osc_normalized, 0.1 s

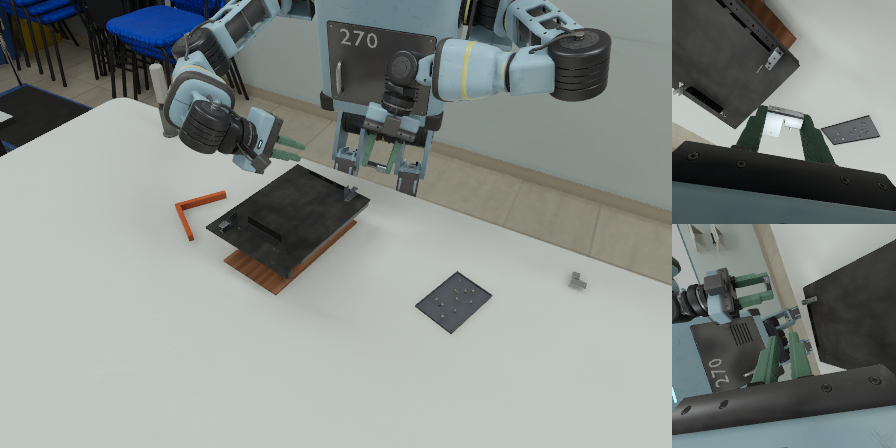R 455 -70 273, -68 51 -53, 50 -21 -84, 14. L 348 77 209, 35 -15 -92, -14 97 -21, 42. Base. Camera 1220 262 826, -71 -22 -67, -32 95 3

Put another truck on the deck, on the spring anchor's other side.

[-0.025, 0.020, -0.018, 0.000, 0.000, 0.000, 0.75, 0.042, -0.105, 0.077, 0.078, -0.102, -0.231, 0.42, 0.000, 0.000, 0.000]
